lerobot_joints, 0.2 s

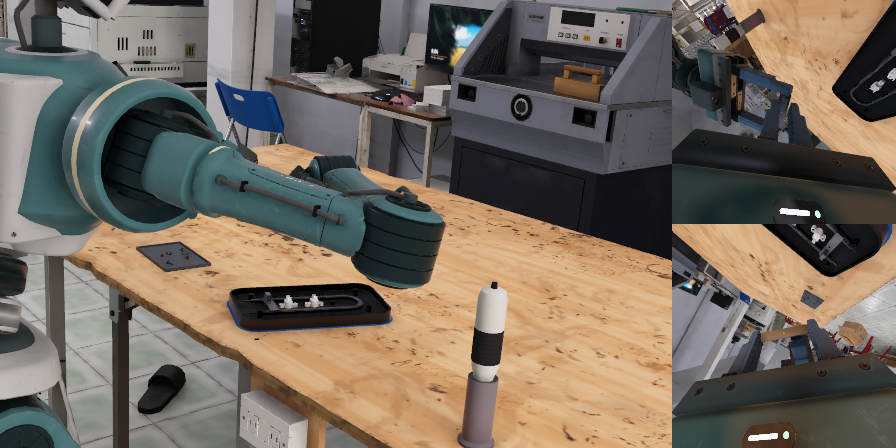R joints 69 68 -79 134 -102 26 -45, 400 -75 211, 38 81 -44, -76 1 -65, 62. L joints 59 39 -71 132 44 -45 74, 382 -50 209, 37 -82 -44, 52 57 -63, 13. Torso joints 341. Base. Camera -485 -1133 592, 65 71 -28, 75 -66 6
{"right_j1.pos": 69.3, "right_j2.pos": 67.6, "right_j3.pos": -79.1, "right_j4.pos": 133.8, "right_j5.pos": -102.4, "right_j6.pos": 26.0, "right_j7.pos": -44.8, "right_grip.pos": 57, "left_j1.pos": 59.2, "left_j2.pos": 39.4, "left_j3.pos": -71.0, "left_j4.pos": 132.3, "left_j5.pos": 44.4, "left_j6.pos": -45.0, "left_j7.pos": 73.8, "left_grip.pos": 12, "t1.pos": 340.5, "forward.pos": 0.0, "left.pos": 0.0, "turn_left.pos": 0.0}

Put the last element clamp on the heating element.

{"right_j1.pos": 69.3, "right_j2.pos": 67.6, "right_j3.pos": -79.1, "right_j4.pos": 133.8, "right_j5.pos": -102.4, "right_j6.pos": 26.0, "right_j7.pos": -44.8, "right_grip.pos": 48, "left_j1.pos": 59.1, "left_j2.pos": 38.6, "left_j3.pos": -71.1, "left_j4.pos": 131.8, "left_j5.pos": 43.9, "left_j6.pos": -45.1, "left_j7.pos": 73.9, "left_grip.pos": 12, "t1.pos": 340.6, "forward.pos": 0.0, "left.pos": -0.2, "turn_left.pos": 0.0}
